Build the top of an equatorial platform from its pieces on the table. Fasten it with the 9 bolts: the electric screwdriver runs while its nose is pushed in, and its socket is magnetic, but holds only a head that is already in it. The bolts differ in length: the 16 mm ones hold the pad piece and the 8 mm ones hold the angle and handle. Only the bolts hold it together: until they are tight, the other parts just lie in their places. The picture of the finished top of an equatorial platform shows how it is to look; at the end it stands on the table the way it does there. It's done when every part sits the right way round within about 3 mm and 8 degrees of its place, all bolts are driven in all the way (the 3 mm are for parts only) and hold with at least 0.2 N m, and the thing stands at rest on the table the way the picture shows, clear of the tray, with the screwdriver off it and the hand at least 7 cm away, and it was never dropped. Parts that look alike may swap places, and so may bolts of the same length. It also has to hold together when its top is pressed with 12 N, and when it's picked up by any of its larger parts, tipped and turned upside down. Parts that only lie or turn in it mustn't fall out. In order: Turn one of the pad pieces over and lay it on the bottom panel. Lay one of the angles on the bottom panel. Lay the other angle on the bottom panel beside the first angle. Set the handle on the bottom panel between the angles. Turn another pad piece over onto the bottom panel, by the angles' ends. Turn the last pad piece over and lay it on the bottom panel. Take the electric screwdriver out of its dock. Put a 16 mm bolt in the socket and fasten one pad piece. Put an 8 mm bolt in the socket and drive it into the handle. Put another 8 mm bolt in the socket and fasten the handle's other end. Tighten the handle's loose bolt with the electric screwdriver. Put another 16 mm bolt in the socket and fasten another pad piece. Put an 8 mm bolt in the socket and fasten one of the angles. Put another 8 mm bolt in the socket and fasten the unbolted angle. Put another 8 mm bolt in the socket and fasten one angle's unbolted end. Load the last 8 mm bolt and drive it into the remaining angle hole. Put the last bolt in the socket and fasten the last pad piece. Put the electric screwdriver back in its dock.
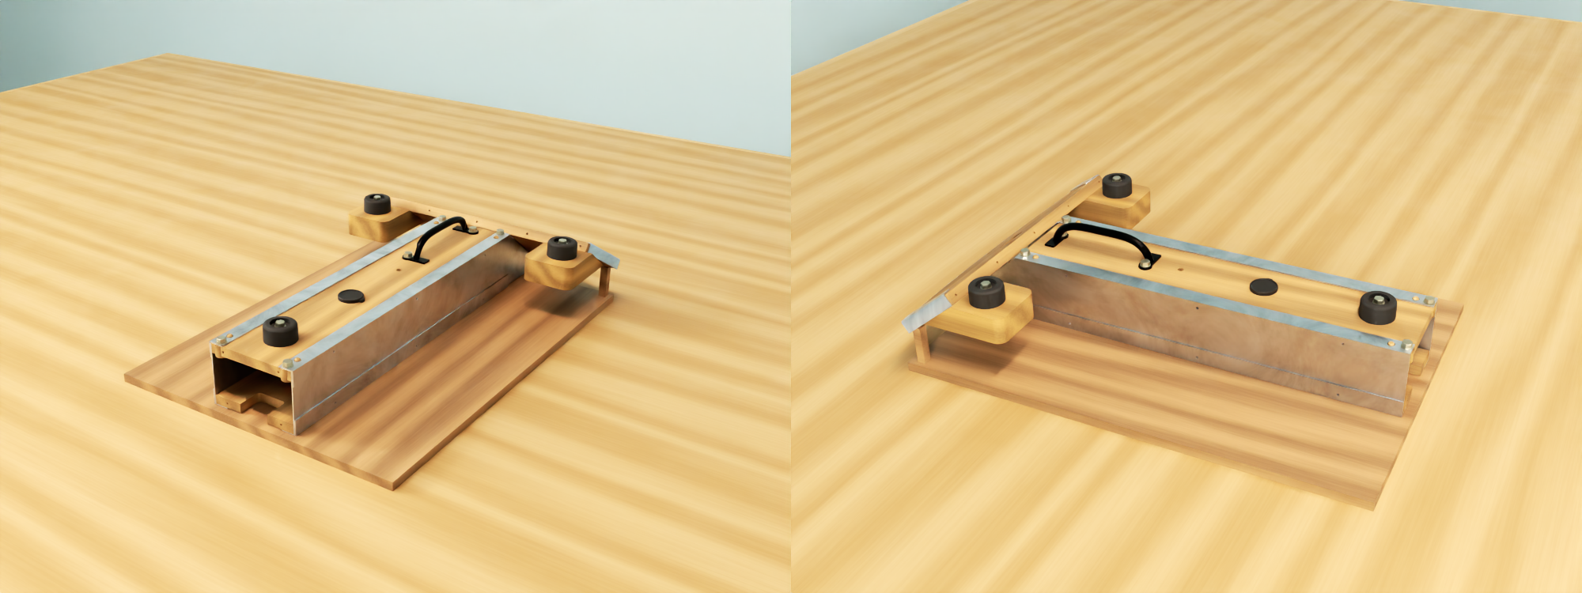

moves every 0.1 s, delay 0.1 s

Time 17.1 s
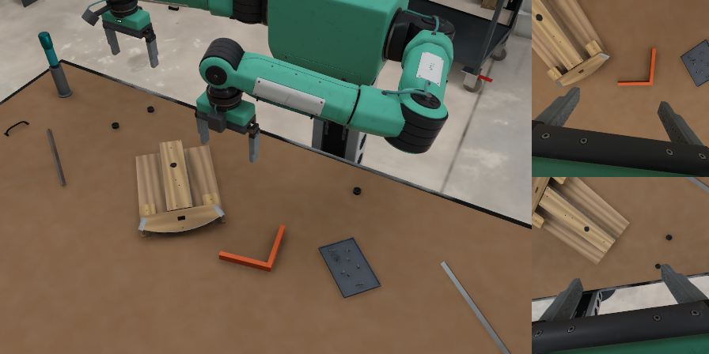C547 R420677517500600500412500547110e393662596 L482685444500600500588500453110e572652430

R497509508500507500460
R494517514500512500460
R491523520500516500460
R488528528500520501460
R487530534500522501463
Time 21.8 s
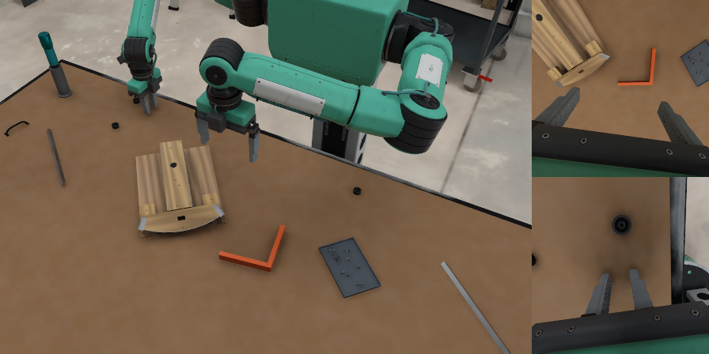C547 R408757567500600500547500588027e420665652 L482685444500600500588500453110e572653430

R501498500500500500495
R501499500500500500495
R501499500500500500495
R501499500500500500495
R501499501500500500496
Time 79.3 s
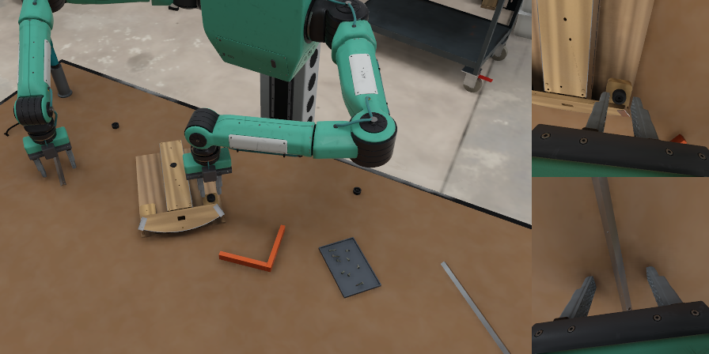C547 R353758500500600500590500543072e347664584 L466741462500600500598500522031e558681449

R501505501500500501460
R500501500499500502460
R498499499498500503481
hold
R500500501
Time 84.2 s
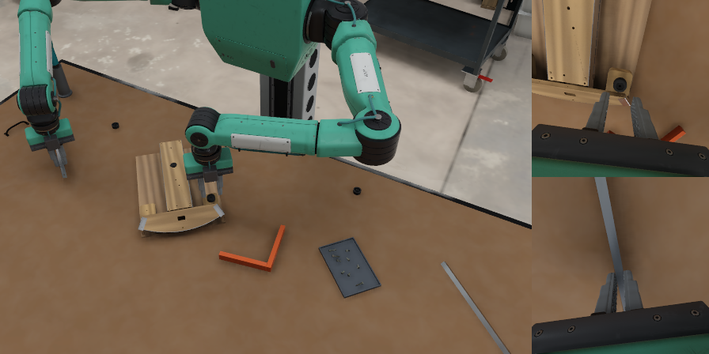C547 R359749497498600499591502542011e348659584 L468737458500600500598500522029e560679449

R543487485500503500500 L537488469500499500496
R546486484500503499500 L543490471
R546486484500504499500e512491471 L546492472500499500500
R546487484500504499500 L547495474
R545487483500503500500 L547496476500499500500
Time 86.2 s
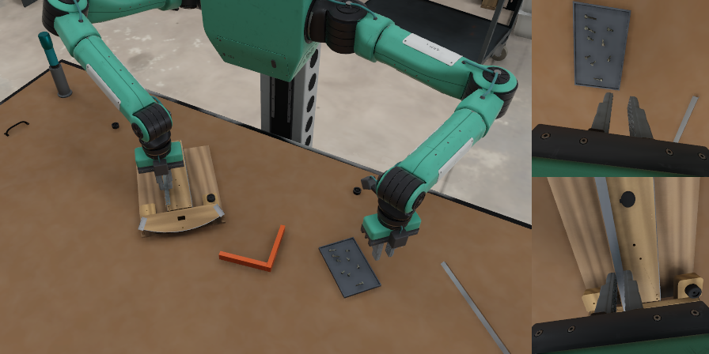C547 R437741468500600500597500522011e379653534 L569735410500600500596500529021e628674481

L551507489
L551509490
L551511492500499499500
L548514496
L544516500499499500500
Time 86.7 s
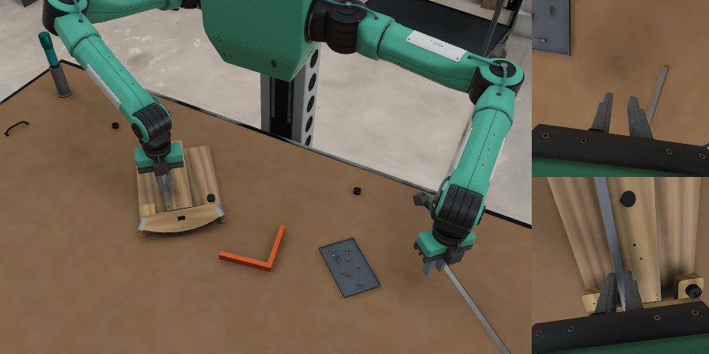C547 R436742468500600500597500522011e379653534 L597741404500600501595500532021e634674489

L536517506499499500500
L527516511
L515513512
L506510510500499500500
L502505506
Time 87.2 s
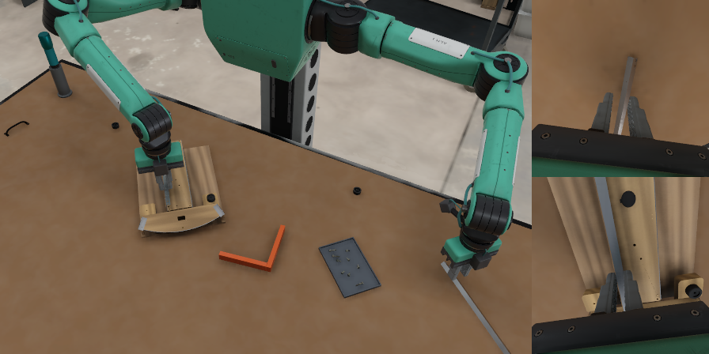C547 R436742468500600500597500522011e379653534 L612750407500600500595500532021e639673495

L500501503
hold
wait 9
R499500501
R498502501500501500500
R498504501
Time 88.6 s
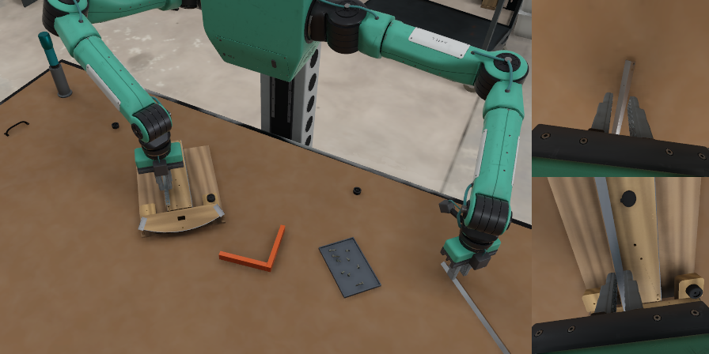C547 R436742468500600500598500522011e379653534 L612751408500600500594500533021e639673496

R498504501
R499504501
R499503501
R500503502
R500502502
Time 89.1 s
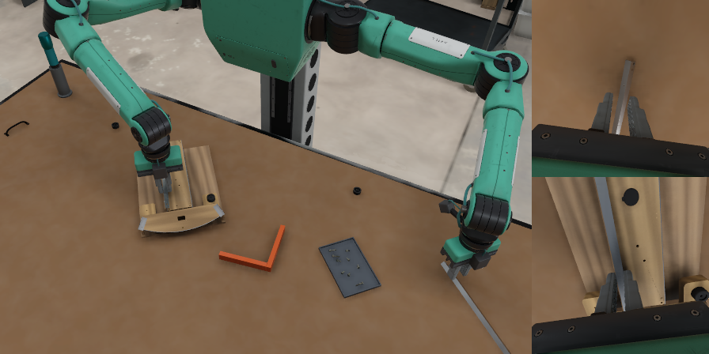C547 R436744468500600500598500522011e379654534 L612751408500600500594500533021e639673496

R500502501
R500501501
R501500502
hold
R501500502
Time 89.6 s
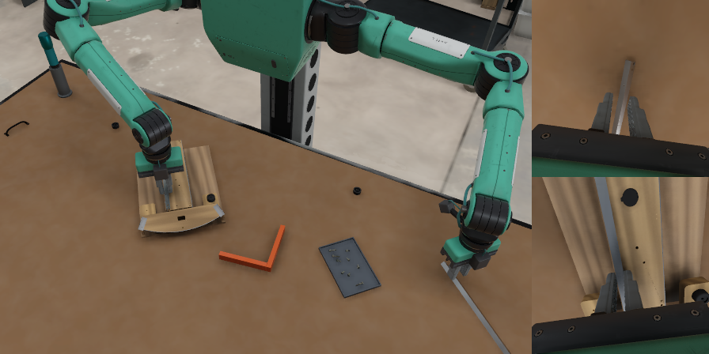C547 R436745468500600500598500522011e379655533 L612751408500600500594500533021e639673496

hold
hold
R500500501
hold
hold
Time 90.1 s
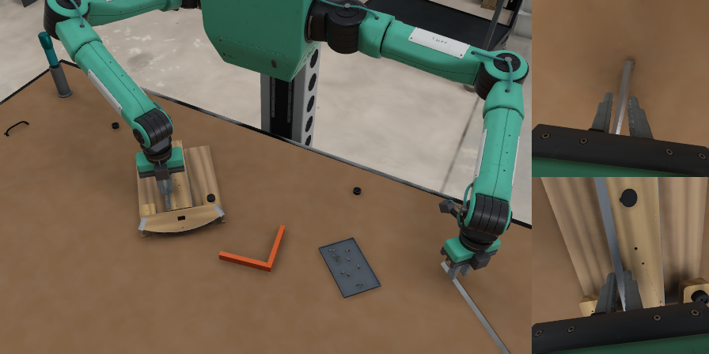C547 R436746469500600501598500522011e379655533 L612751408500600500594500533021e639673496

R499500501500501500506
hold
R500499502
hold
hold
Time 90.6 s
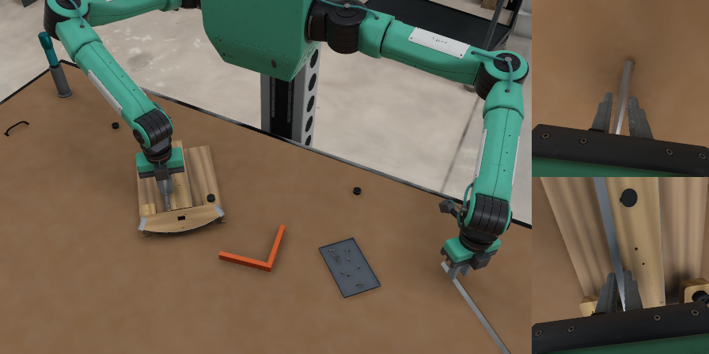C547 R436746469500600501598500521010e379655533 L612751408500600500594500533021e639673496

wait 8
R500499501500500500514
R500499501500500500507
hold
hold
hold
R499497501
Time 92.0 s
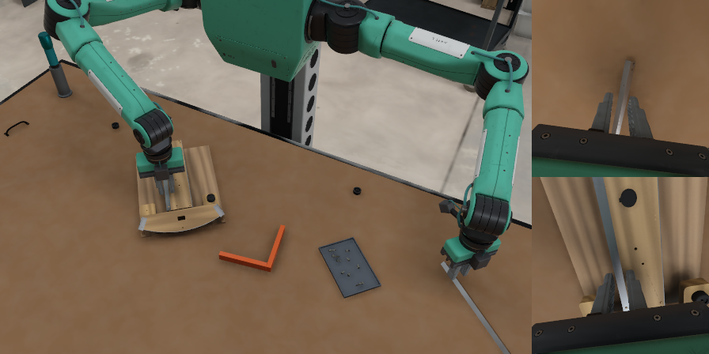C547 R436746469500600501598500521017e379655533 L612751408500600500594500533021e639673496

R500494501
R500492501
R500492501
hold
hold
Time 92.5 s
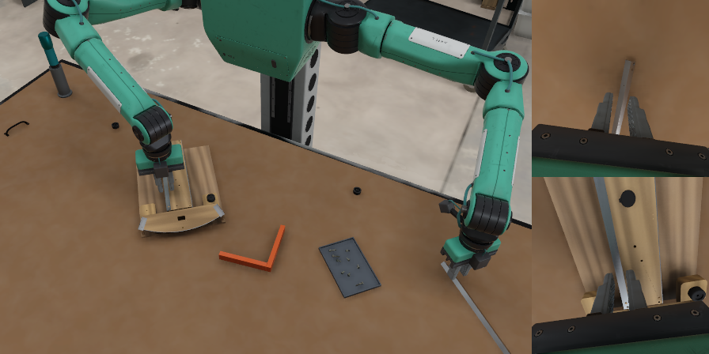C547 R437743468500600501598500521017e379654534 L612751408500600500594500533021e639673496

hold
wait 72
L500498501500500500540
L500499501500500500540
L501501501499500500536
L502503500
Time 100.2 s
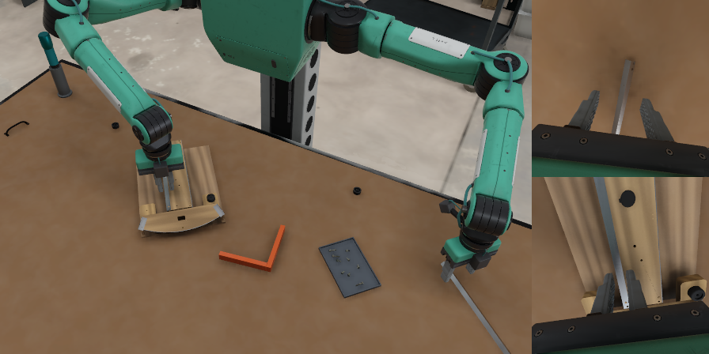C547 R436743468500600501598500521017e379654534 L612751408500600500594500533068e639673496

L503503500
L502504500
L502504500500500499500
L501504500
L501503500
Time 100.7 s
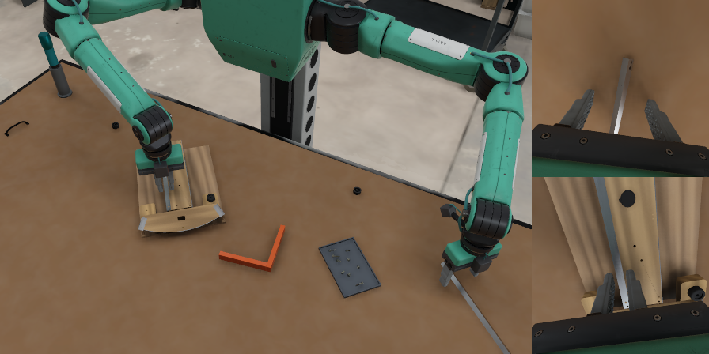C547 R437743468500600501598500521017e379654534 L614754407501600500594500533072e639674495

L501503500
L501503501
L500503502
L500503502
L500502501
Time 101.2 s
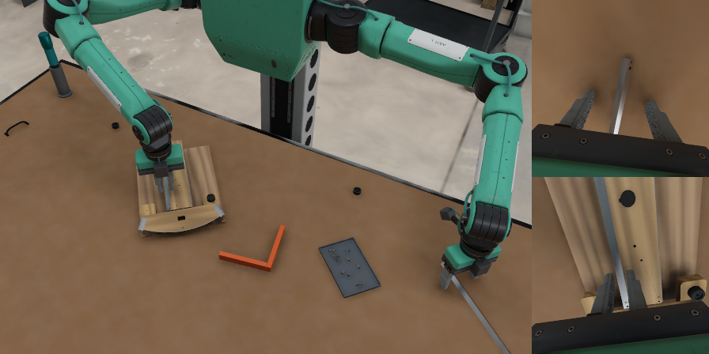C547 R437743468500600501598500521017e379654534 L614757407501600500594500533072e638674494

L500502501
L500501501
L500501501
hold
L499500501
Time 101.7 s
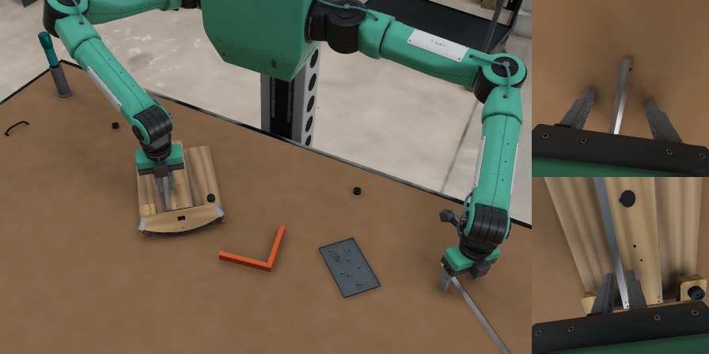C547 R437743468500600501598500521017e379654534 L614758407501600500594500533072e638674494

L500500501
L500501501
L500498501
hold
hold
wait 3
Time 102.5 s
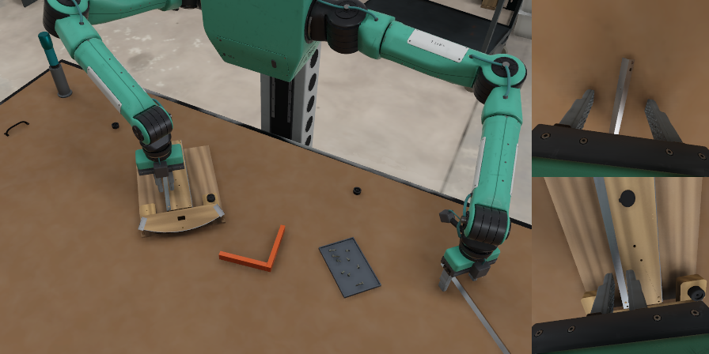C547 R437743468500600501598500521017e379654534 L614758407501600500594500533072e638674494

L500500502
L500502502
L500503502
L500505502
L500507502
hold
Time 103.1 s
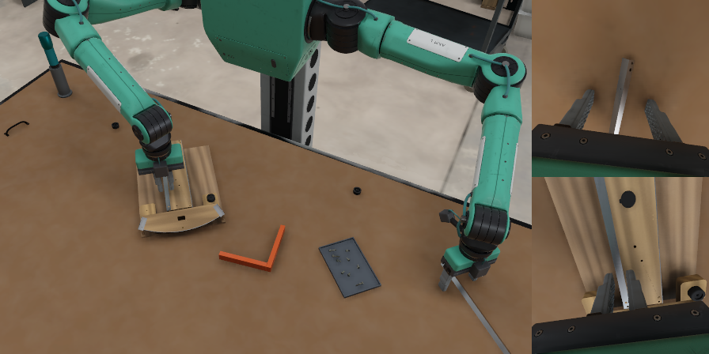C547 R436743469500600501598500521017e379654534 L614758407500600499594500533072e638674494

hold
hold
hold
L500506502500500500460
L500503502500500501460
L500499502499500502460
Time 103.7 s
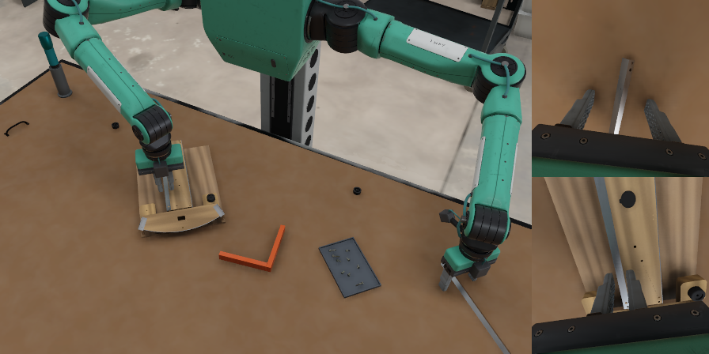C547 R436743469500600501598500521017e379654533 L615758407500600499594500533060e638675494

L496498500499500502473
hold
L498499501499500501500
L499500501
L500501501
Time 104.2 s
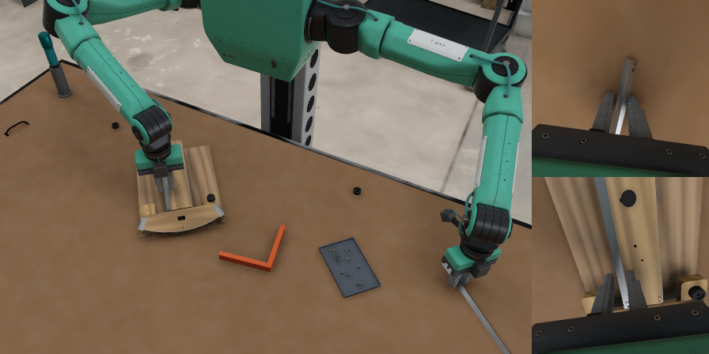C547 R436743468500600501598500521017e379654534 L614758407498600499594502533020e638674495

hold
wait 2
L500501501500500500496
hold
L500501501500500500496
L499501501500500500496
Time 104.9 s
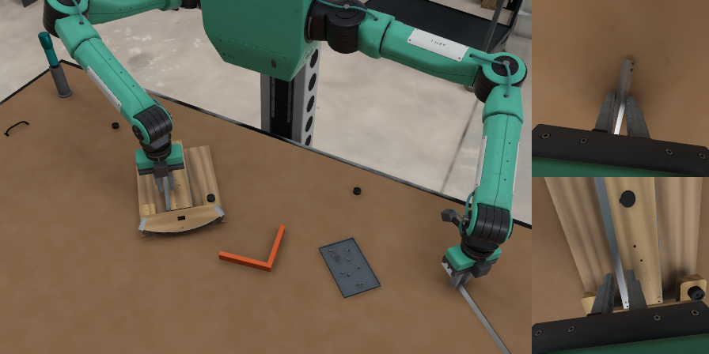C547 R437743468500600501598500521017e379654533 L615758407498600499594502533016e638674495

hold
hold
L499501501499500501496
hold
L499501501500500500506
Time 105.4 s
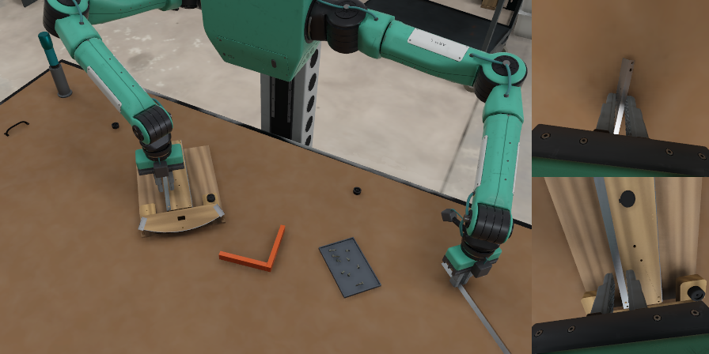C547 R437743468500600501598500521017e379654533 L615758407498600498594503533013e638674495

hold
hold
L498500501
hold
L498499501500500500506
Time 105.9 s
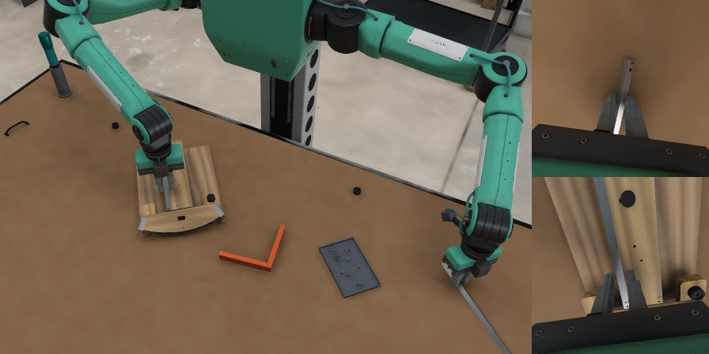C547 R437743468500600501598500521017e379654534 L615758407498600499594502533013e638674495

L498498501
L498498501500500501506
L499497501500500501506
L499497501500500500506
L499496501
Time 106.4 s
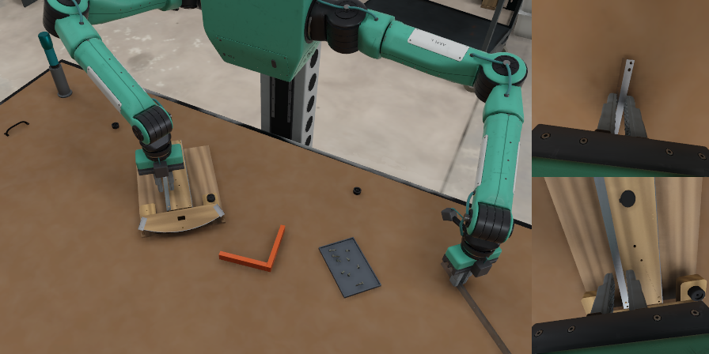C547 R436743468500600501598500521017e379654534 L614757407497600499594503533011e639674495

L500493501500500500506
L500488500500500500506
L500485500500500500506
L499484501
L499488502
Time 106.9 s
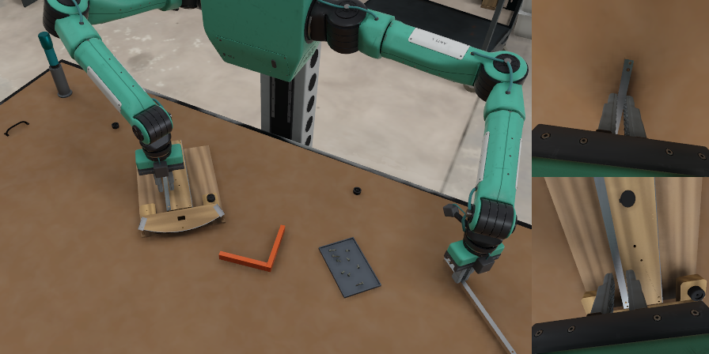C547 R436743468500600501598500521017e379654534 L614753407498600499594502533010e639674495

hold
hold
L500499501
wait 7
R499497501 L498498501499499500500
R498492500 L492497501499496500500
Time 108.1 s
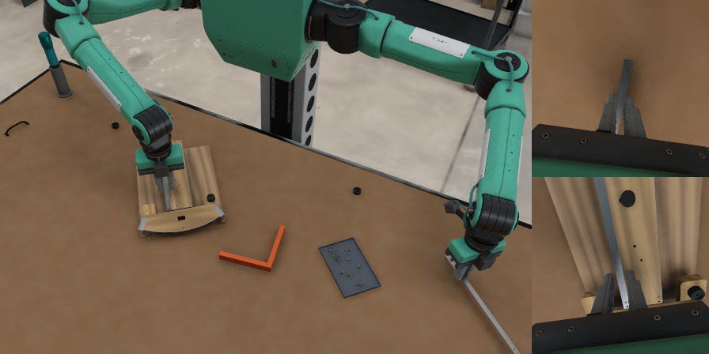C547 R437743468500600501598500521017e379654534 L614751407498600499594502533010e639673496

R492487501 L484494501500492500500
R481484505500501500500 L473491500501488500500
R469484510500503500503 L464489501501483500500
R459485516500505500500 L456487503500479500500
R454488521500507500500 L452486505500477500500
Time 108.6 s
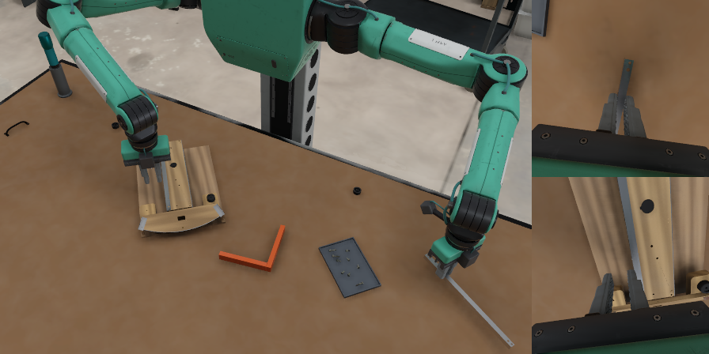C547 R427736471500600501598500519020e374651539 L601747407498600499585502553010e638674493

R452490524500508500500 L449487507500476500500
R452493525500509500500e476495536 L449488509501476500500
R452494526500509500500 L449489510501476500500e486502482
R452496527500509500500 L450489510501476500500
R453497528500510500500 L450490511500476500500
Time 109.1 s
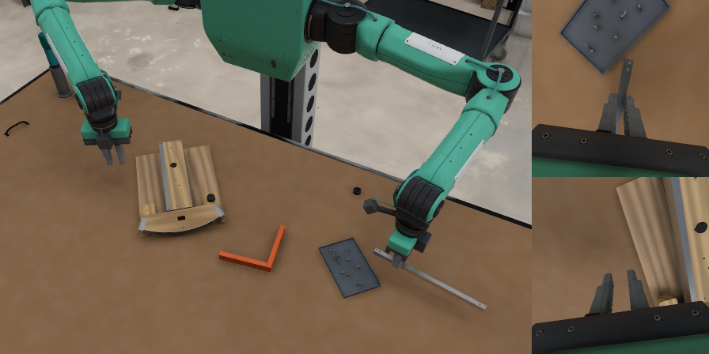C547 R401732483500600500600500503020e360648559 L574741411499600499553502585010e632675486

R454498528500510500500 L449490511500476500500
R455498528500509500500 L450489512500476501500
R454500530500509501500 L449489513501476501500
R454500531500509501500e489504538 L450488515501476500500e475500477
R454500530500509500500 L451488516500476500500
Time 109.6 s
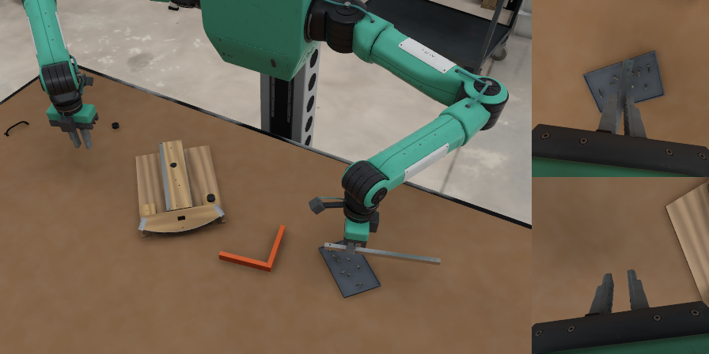C547 R376732498500600500599500485020e350650582 L547736417498600499511501599010e623677476

R454500530501510500500 L451489515500476500500
R454500530501510500500 L450491515501475500500
R455501529500509500500e496506532 L451492515501476500500
R456503529500509500500 L453492517500476500500
R456504530500509501500 L453493518500476500500
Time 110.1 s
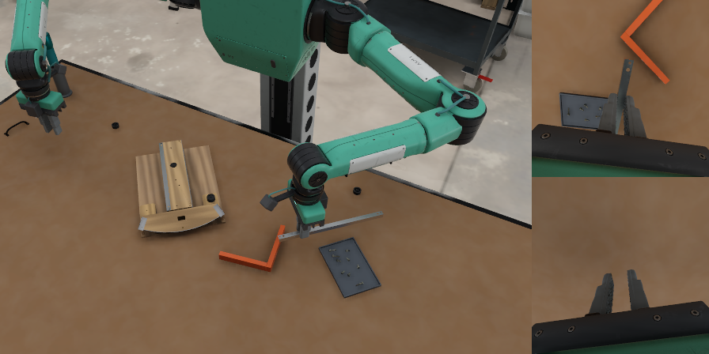C547 R351733514501600500595500468020e346653602 L520731425499600500467500594010e608678464

R456505530500509501500 L452494519500476500500e462500481
R457505531500509500500e499516526 L452495520500476500500
R458506532500510500500 L453495520500476501500
R459508534500510500500 L453496521500476501500
R459508533500509501500 L453496522500476500500
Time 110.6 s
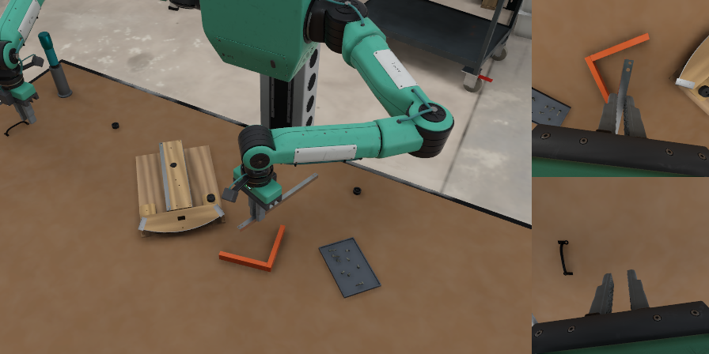C547 R328736530501600500588499452020e345660618 L494729435499600499429500570010e588679455

R462510532500508501500 L454498523501476500500e455499489
R467512529500508501500 L456499524500476500500
R476513525500507500500 L457501526500475500500
R485513520500506500500 L459505527500476500500
R494511513 L461508529500476501500
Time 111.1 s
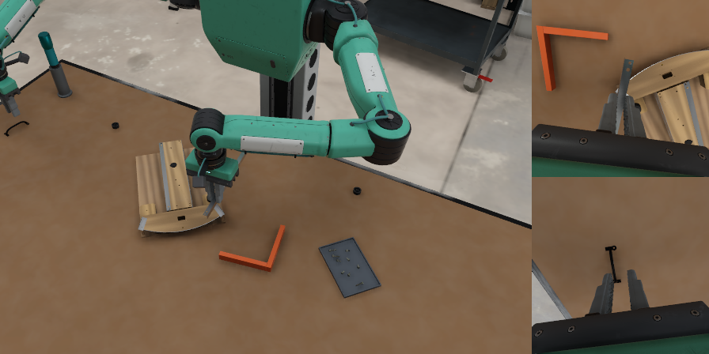C547 R310743545501600500580499440020e346665628 L469729448500600500405500532010e565679450

R500508507501502501500 L464510530500476501500
R503503503 L468514532500477500500
L475517532500479500500
L484517527500482500500
L492516521501486501500
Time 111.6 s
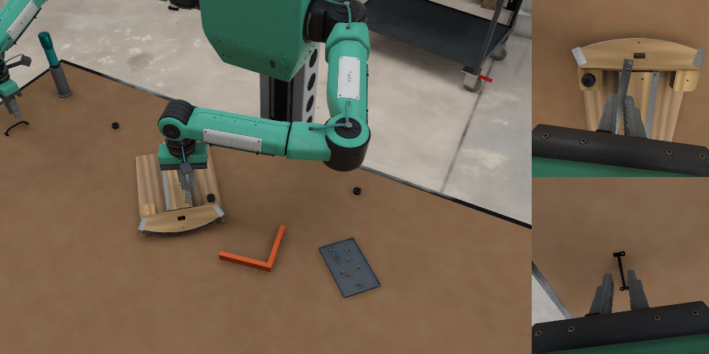C547 R309746548500600501578500437020e347667630 L452736464500600499400500491010e545684450

R501498500 L498513514501490501500
L501508509500494500500
L502504505
L501501502
hold
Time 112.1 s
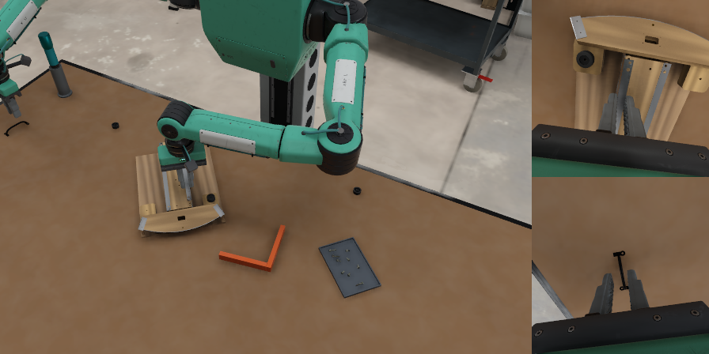C547 R309746548500600501578500437020e347667630 L450741470500600500402500478010e542689451

hold
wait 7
L502501501
L502503501500499500500
L502504501
L502504501
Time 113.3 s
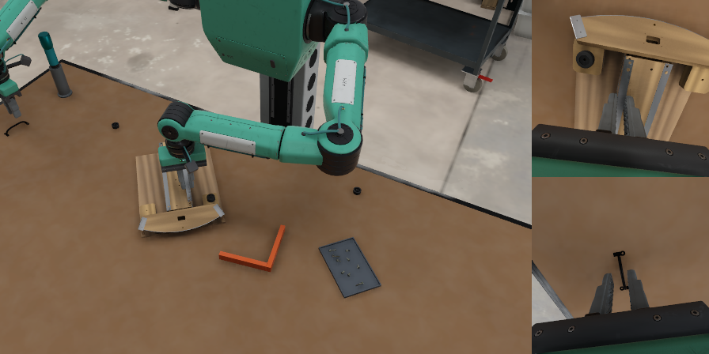C547 R309746548500600501578500437020e347667630 L450742470500600500403500477010e542689451

L501504501
L501503500
L501503500
L502503501
L501502501
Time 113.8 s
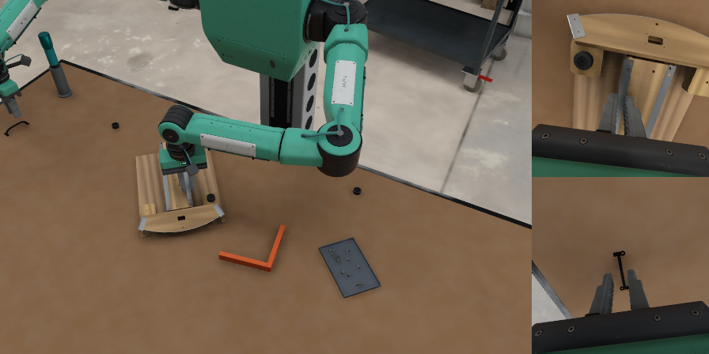C547 R309746548500600501578500437020e347667630 L450745470500600500403500477010e542690451

hold
L500500500
L500501500
hold
hold
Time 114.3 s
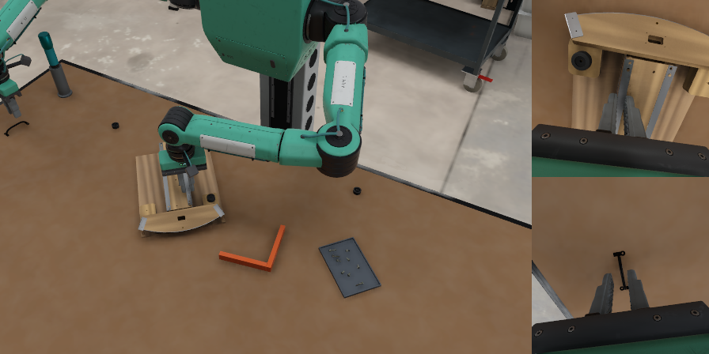C547 R309746548500600501578500437020e347667630 L450746470500600500403500477010e542691452

L501500500
L501501500
hold
hold
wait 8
L501500500500500500514
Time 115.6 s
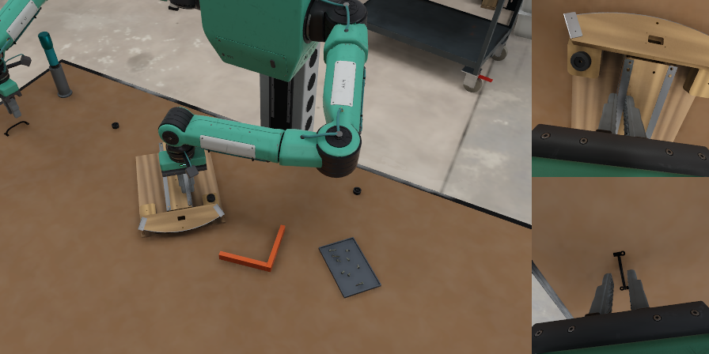C547 R309746548500600501578500437020e347667630 L450746470500600500403500477010e542691452

L501500500500500500507
hold
hold
L501498501
L501495501
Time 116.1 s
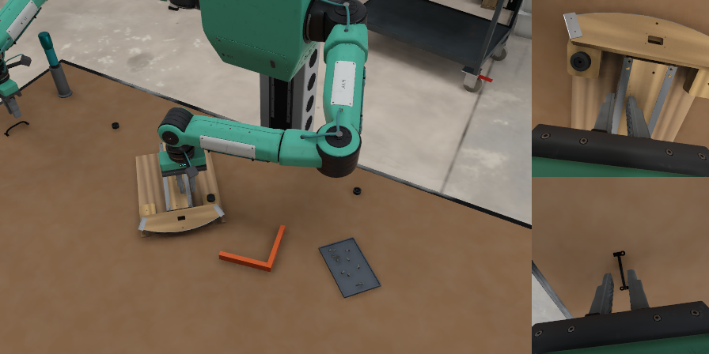C547 R309746548500600501578500437020e347667630 L450746470500600500403500477017e542691452

L501493501
L501492500
L501493500
hold
hold
